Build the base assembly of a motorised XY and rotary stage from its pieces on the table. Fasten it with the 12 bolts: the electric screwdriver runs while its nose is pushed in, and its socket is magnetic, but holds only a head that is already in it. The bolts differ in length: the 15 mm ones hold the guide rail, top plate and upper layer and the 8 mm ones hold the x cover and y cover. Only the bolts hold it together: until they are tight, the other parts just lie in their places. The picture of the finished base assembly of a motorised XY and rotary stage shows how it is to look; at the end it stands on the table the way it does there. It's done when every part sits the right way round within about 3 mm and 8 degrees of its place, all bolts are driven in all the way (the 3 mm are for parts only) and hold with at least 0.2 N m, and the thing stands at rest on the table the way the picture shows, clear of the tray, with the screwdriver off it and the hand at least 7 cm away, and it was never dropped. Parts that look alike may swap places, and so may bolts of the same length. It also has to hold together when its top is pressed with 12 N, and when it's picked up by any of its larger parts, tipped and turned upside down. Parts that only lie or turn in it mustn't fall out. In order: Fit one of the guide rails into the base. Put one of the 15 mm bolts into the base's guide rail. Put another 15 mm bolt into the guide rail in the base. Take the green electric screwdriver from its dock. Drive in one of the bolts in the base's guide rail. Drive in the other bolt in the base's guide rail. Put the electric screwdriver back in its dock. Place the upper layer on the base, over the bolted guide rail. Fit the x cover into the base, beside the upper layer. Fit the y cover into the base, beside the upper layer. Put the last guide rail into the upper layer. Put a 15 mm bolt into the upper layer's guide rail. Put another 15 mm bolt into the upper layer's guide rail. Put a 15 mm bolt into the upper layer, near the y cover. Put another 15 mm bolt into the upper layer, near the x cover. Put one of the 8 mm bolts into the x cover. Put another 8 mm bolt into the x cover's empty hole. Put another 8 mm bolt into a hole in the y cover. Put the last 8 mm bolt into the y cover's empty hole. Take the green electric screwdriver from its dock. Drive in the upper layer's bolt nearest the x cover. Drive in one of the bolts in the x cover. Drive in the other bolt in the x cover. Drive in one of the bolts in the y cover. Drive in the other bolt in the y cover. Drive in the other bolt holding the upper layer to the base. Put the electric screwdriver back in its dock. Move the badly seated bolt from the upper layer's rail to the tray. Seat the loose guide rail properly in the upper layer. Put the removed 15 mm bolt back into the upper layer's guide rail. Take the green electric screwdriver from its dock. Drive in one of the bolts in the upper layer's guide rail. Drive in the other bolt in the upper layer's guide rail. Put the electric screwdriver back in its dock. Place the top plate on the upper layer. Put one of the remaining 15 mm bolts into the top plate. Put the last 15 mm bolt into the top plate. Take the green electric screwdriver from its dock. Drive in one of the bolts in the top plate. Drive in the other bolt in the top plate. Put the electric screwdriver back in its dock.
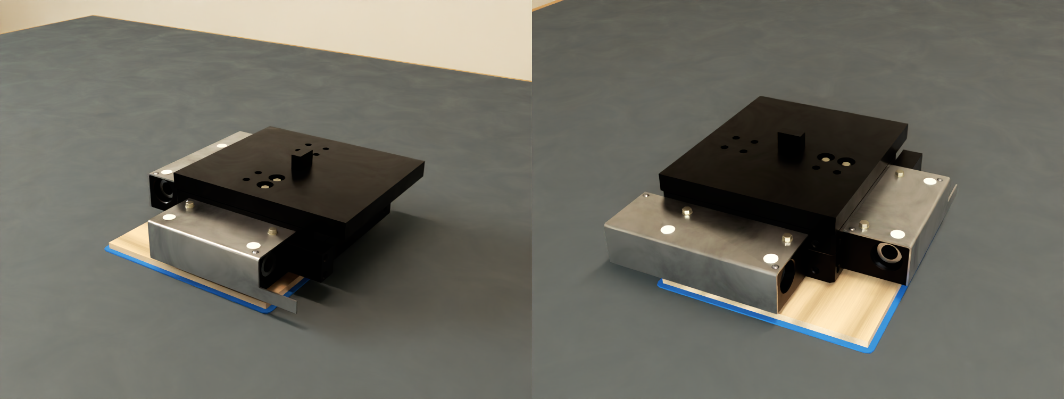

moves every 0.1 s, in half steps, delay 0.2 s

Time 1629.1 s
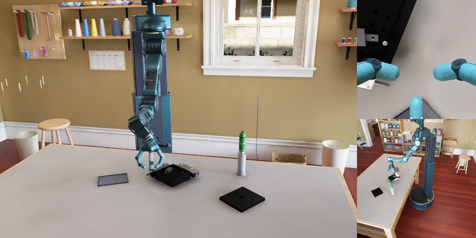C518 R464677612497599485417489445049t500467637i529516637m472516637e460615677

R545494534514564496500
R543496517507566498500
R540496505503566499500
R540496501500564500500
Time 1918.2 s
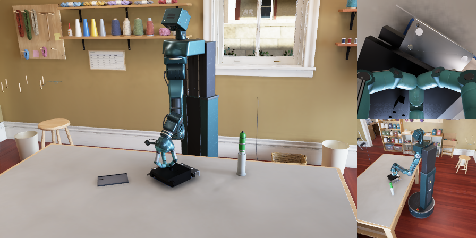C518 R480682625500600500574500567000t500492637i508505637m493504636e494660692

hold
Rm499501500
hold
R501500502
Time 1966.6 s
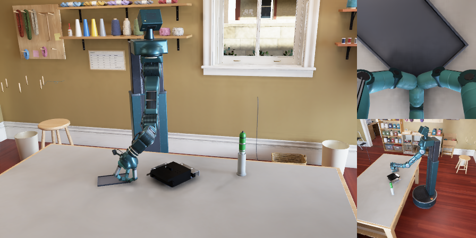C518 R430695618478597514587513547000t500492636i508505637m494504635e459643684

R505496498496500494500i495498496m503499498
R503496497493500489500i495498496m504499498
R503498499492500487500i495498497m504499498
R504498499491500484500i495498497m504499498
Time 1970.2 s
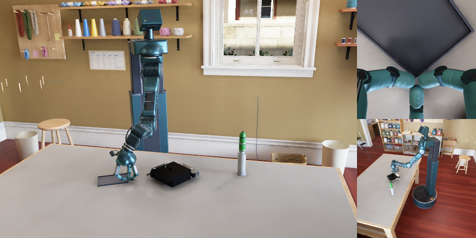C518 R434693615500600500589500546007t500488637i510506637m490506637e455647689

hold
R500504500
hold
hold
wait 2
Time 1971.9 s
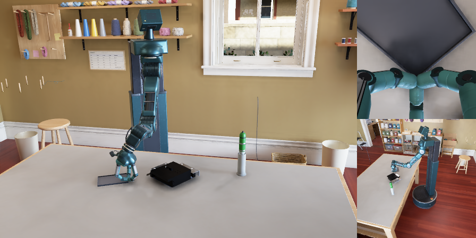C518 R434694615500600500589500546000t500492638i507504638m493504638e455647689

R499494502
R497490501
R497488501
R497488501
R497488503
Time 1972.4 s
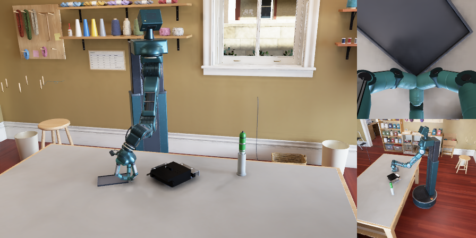C518 R433692616500600500589500546000t500493638i506504637m493504638e455647689

hold
hold
R500500500
hold
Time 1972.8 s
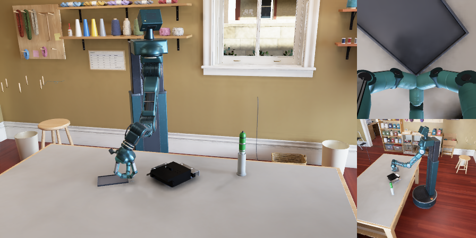C518 R433690616500600500589500546000t500493638i506504637m493504638e455647689

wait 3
Rt500504497i495497496m506496495
Rt500499498i500500497m501499497
Rt500494499i505503499m496502498
Rt500493499i506504499m495503499
Rm495503500
hold
hold
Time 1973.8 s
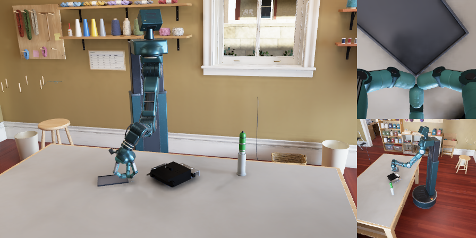C518 R433690616500600500589500546007t500488636i510506636m490506636e455647689

hold
R500498500t500498500i502501500m499501500
R500496500t500499500i501500500
R495496502t500494500i505503500m495503500
R488496509t500493500i507504500m493504500
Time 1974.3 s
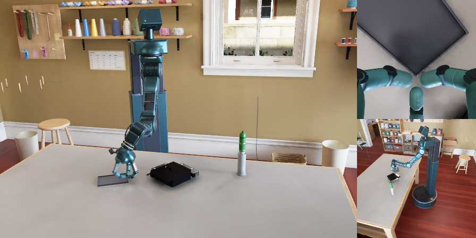C518 R433690616500600500589500546013t500485636i513507636m487507636e455647689

R488496509
R494498504
hold
R500500500
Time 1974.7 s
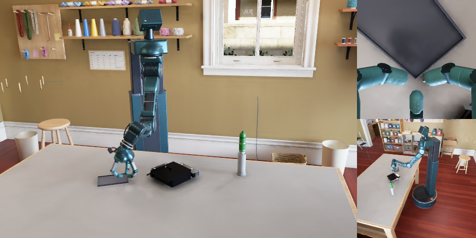C518 R431690617500600500589500546027t500478636i519511636m481511636e454647689

hold
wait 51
Rt500497500i503502500m497502500
R500496500t500496500
R500494500
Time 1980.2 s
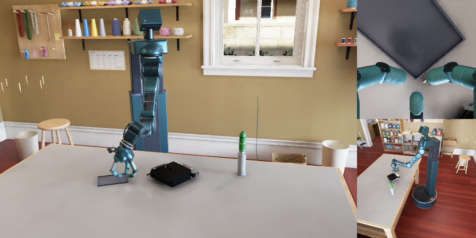C518 R431689617500600500589500546030t500477636i520512636m480512636e454647689

R500492500t500494500i505503500m495503500
R500494500
R500496500
hold
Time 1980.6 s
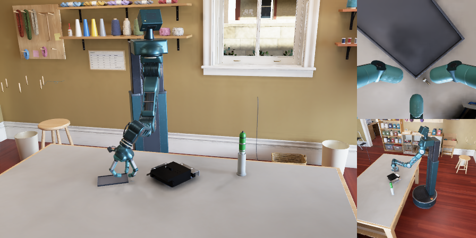C518 R431688617500600500589500546041t500471636i525514636m475514636e454647689

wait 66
R500500500500498500500t500499501
R502500501501492498500t500501500i497498499m503498499
R504500499503486499500t500504499i493496497m507496497
R506498500503476497500t500510496i487492493m514492493
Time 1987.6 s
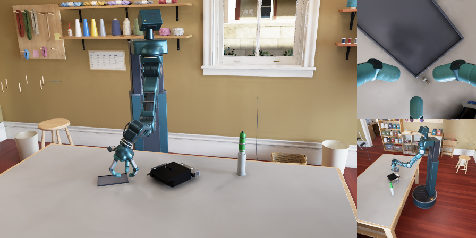C518 R431688617500600500588500547046t500468637i527516636m473516637e454647689

R509498499503470497500t500511495i486492493m514492493
R510500501503466497500t500512495i487492493m514492493
R510500501503464497500t500507498i494496498m506496498
R511500500504464495500t500504500i497498501m503498501
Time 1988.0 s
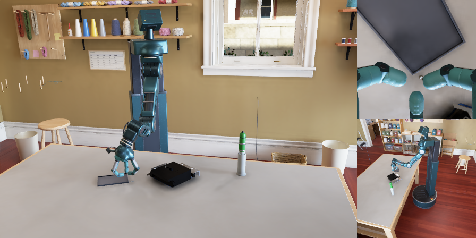C518 R433688617502600502579498561018t500479632i514508630m487508630e454648690

R511500500506464496500t500495506i509505509m491505509
R513500500506462496500m491505508
R511500500503462497500t500497504i505503505m495503505
R511506500503466497500t500502501
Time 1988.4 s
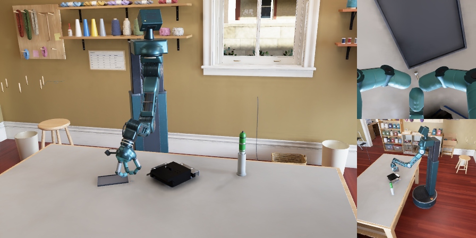C518 R435688617503600506560493580016t500481634i513508633m487507634e453648690

R508512501503472497500
R506522500503480497500
R504528501501488498500
R502520501
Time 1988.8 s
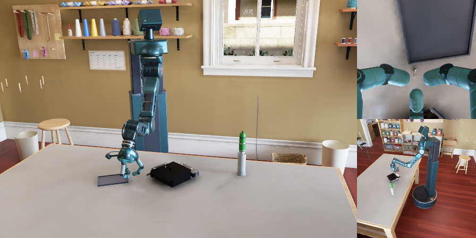C518 R437689617503599510540490591020t500482637i516509636m484509636e452648691

R500508500
R500500500
hold
hold
hold
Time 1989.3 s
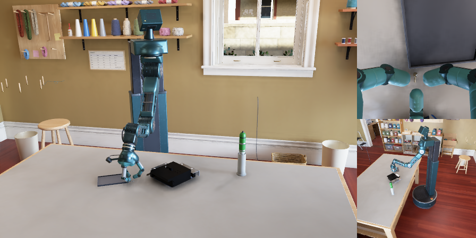C518 R437693618504599510537489592020t500482637i516509636m484509636e452649692

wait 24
R500502500t500504500i497498500m504498500
R500506500i496498500
R500510500t500500499i499500500m501500500
R500514500t500502498i497498498m503498498
R500514500
R500514500
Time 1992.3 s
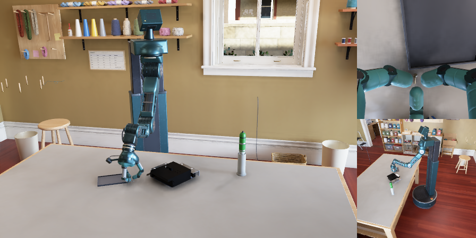C518 R437694618504599510537489592013t500485636i513508636m487507636e452649692

R500510500
Rt500501500
hold
R501502503
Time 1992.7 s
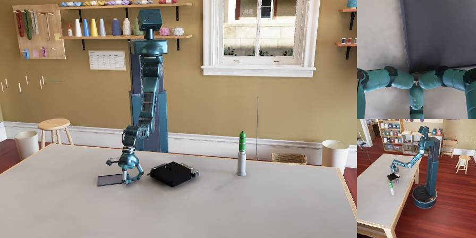C518 R437697617504599510537489592008t500487634i511506634m490506635e452649692

R502502505
R504500506m501499500
R504500506498500499500
R502500505497500501500i499499500
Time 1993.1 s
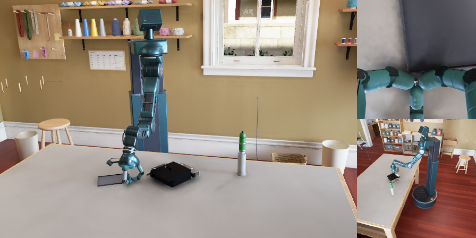C518 R438697618504599510537490592008t500488635i511506634m490506635e452650693

R501500504497500501500t500501500
hold
R503500503497500501500
R506498508495500502500m501500500
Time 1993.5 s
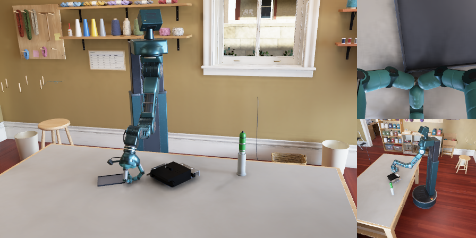C518 R438697619503600508537491592006t500488635i510506634m491505635e453651694

R508498513490500503500i499500500
R509498516490500503500t500501500
R511500517492500504500
R510500514495500502500
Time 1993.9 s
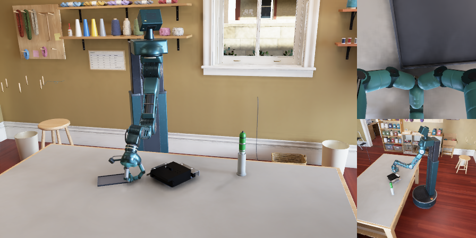C518 R439697621501600503537496593005t500488635i510506634m491505635e454653698

R510502514m501500500
R510502514498500499500i499500500
R509500516
R499500497500500500500t500501500
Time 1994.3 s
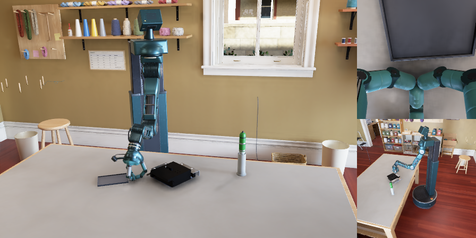C518 R441697623500600500537500593004t500489635i509505634m492505635e455656703

R494500492
hold
Ri499500500m501500500
hold
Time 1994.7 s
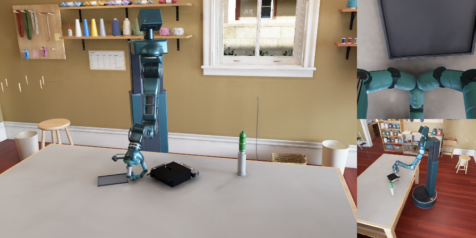C518 R441697624500600500537500593003t500490635i509505634m492505635e455657703

hold
R504500508
R511500517
R512500519
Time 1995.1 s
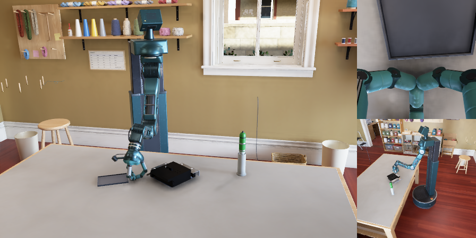C518 R441697624500600500537500593002t500490635i508505634m492504635e455657703

R509500512
Rt500500501
Rt500498501i502501501m498501501
Rt500496502i503502502m496502502
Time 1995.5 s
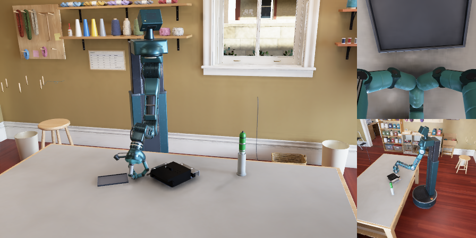C518 R443697627500600500537500593002t500490635i508505634m492504635e456658706

R500502500i504502502m495503502
Rt500496501
Rt500498501i501501501m499501500
R500498500t500497501i501501500m499501500
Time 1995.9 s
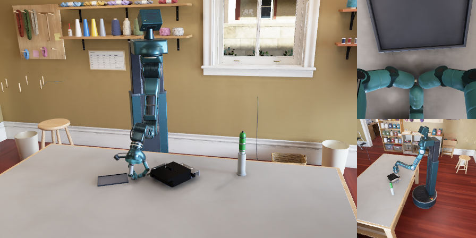C518 R443697626500600500537500593009t500487636i511507636m489507636e456658706

R500494500
R500486500t500491501i505503500m495503500
R500478500i507504500m493504500
R500480500t500495500
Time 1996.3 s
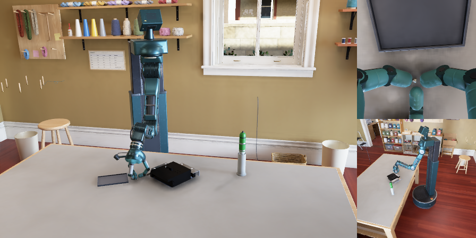C518 R443696627500600500537500593014t500484637i513507636m487507637e456658706

R500488500
hold
hold
hold
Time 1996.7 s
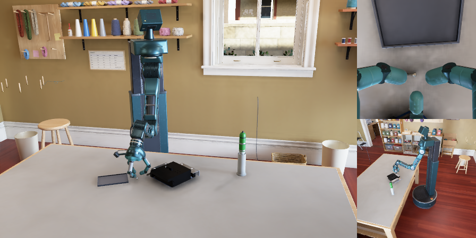C518 R443693627500600500537500593028t500477637i519511636m481511637e456658705

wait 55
R501498498504500499500
R501492498511500498500t500503500i499499500m502499500
R499474497515500495500t500503499i498499499m502499499
R498456499513500494500t500505497i494497497m506497497
R498450499508500496500t500508495i490494494m510494493
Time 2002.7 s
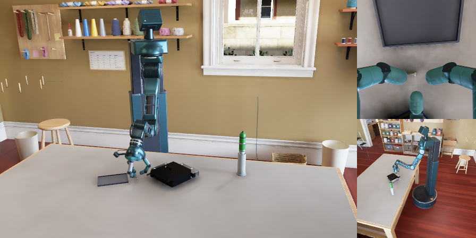C518 R444692627501600503537496593027t500478637i519511636m481511637e456656703

R499458502t500511493i486492490m514492490
R500472500t500509496i489494493m511494493
Rt500494505i506504506m494504506
hold
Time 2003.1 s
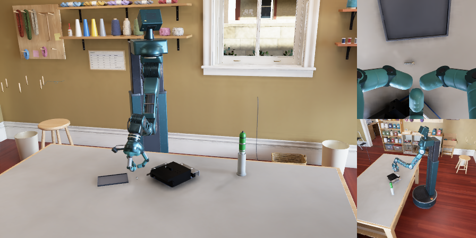C518 R443683627504600509537490592006t500487632i510506631m491505630e455653697

hold
hold
R500498500
R500486500e500486500
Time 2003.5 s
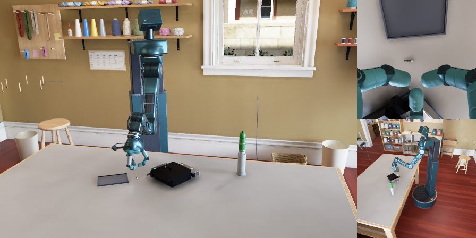C518 R443682627504599509537490592017t500482636i514508636m486508636e455652696

R500470500e500470500
R500460500e500458500
R499464502e500462500
R499476502
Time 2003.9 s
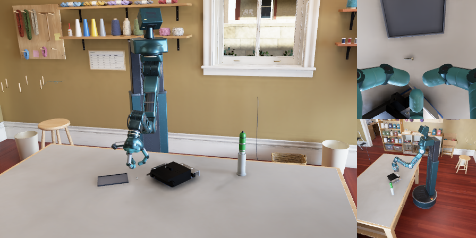C518 R443679627504599509537490592020t500481637i516509636m485509636e455649696

hold
hold
hold
hold
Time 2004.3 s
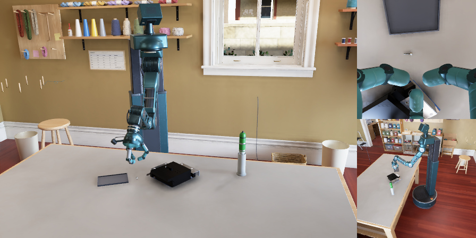C518 R443674627504599509537490592020t500481637i516509636m485509636e455645696

hold
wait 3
R500504500500510500500
R500506500498522499500
R500512500496536499500
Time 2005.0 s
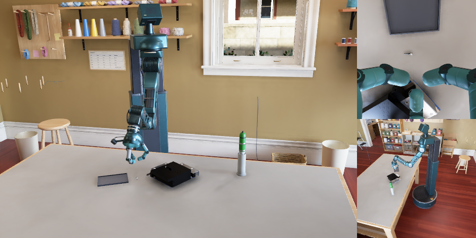C518 R443674627504599509537490592020t500481637i516509636m485509636e455645696

R500514500494546498500
R500518500494554498500
R500518500494560498500
R500520500494562498500
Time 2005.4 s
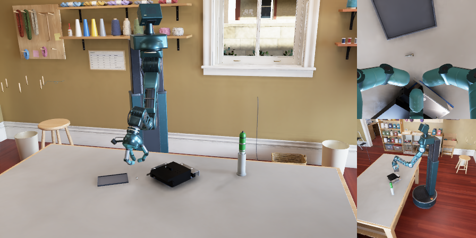C518 R443676627506600506557491582020t500481637i516509636m485509636e455645697

R500520500492562497500
R502520501492560497500
R502518501492560497500
R501518498494560498500
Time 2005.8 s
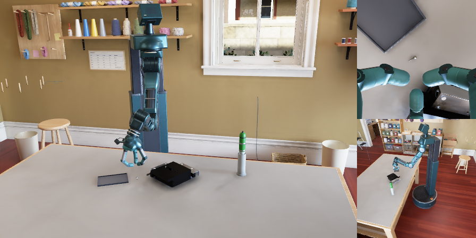C518 R443680626509600498586493551020t500481637i516509636m485509636e457646697

R501518498494562498500
R501518498494562498500
R500518500492560497500
R500522500494554498500
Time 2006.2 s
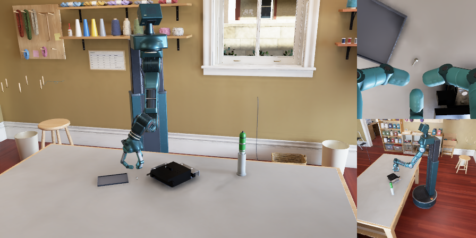C518 R443684626508599489599493510020t500481637i516509636m485509636e458646697

R500526500494548498500
R501530498496532499500
R501532498499516497500
R500522500501506498500
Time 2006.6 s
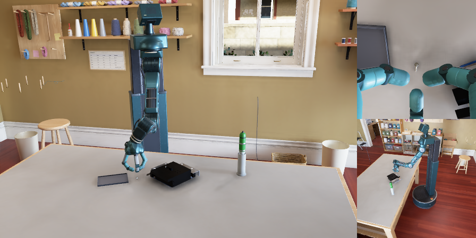C518 R443688626504598482595491472020t500481637i516509636m485509636e459645696

hold
R500500500
hold
hold
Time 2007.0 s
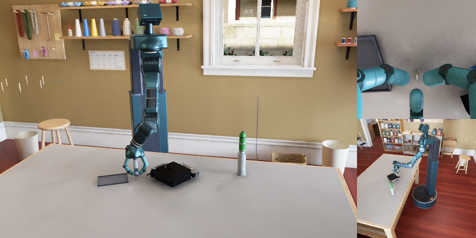C518 R443693626503598481593490464020t500481637i516509636m485509636e459645695

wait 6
Rt500502500i499500500m501500500
R500504500500496500500t500501500
R500508500499494502500t500503498i497498498m503498498
R500512500499492502500t500504498i495497498m504497498
R502512501i496498498m504498498
R502514501500496500500i497498499
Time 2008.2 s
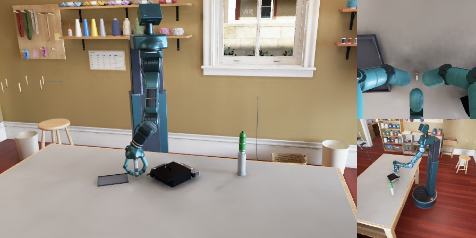C518 R443693626503598481594490466017t500483636i515508636m486508636e459645696

R499514502t500502499i498499499m502499499
Rt500502500
Ri499499500m502499500
R500500500t500501500i498499500
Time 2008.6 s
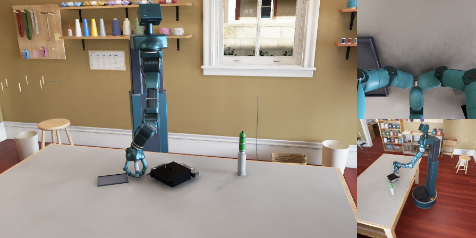C518 R443696626504598481595491469008t500486635i510506634m489506634e459646697

Rt500501500m502499500
Rt500499502i502501503m498501503
hold
R500502500
hold
R500504500
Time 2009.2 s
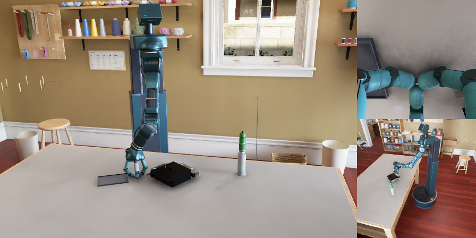C518 R443696626504598481595491469007t500487636i510506636m490506636e459646697

hold
hold
R500504500t500504500i497498500m503498500
Rt500505500i495497500m504498500
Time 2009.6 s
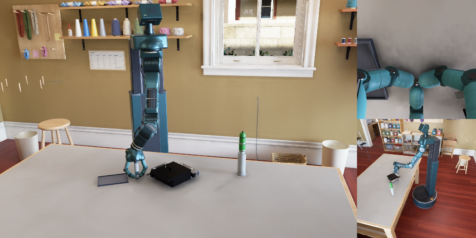C518 R443697626504598481595491469009t500487637i511506637m489506636e459646697

Rt500505500m504498500
Rt500500499i500500499m504498501
Rt500499499i500500499m504498501
Rt500501499i498499498m500500501
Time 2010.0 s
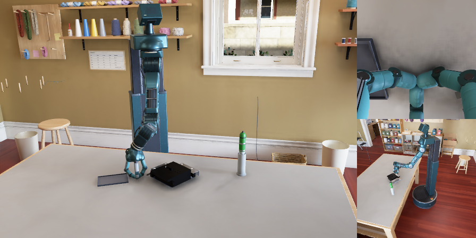C518 R443697626503598481595491469001t500491637i508505637m492504636e459646697

Rt500504498i494497497m502499498
Rt500505498i493496496m502499498
R499506502
hold
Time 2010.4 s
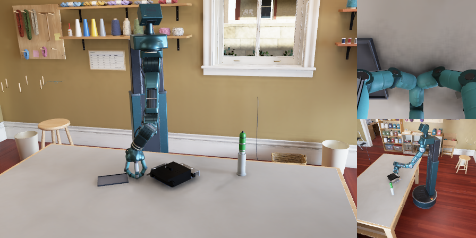C518 R443697626503598481595491469000t500491636i508505637m494503635e459646697

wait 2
Ri494497496
hold
R502500501
R502494501i494497496
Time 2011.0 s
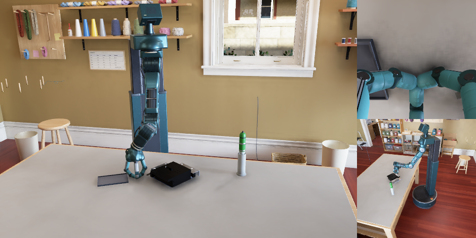C518 R443697626503598481595491469000t500491636i508505637m494504635e459646697

R501490498
R501488498
R500492500
hold
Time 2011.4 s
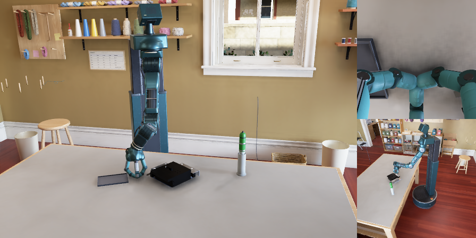C518 R443696626504598481595491469000t500491637i508505637m494504635e459646697

hold
Ri494497495m502499499
Ri494498495
Ri494498495
Ri493498495
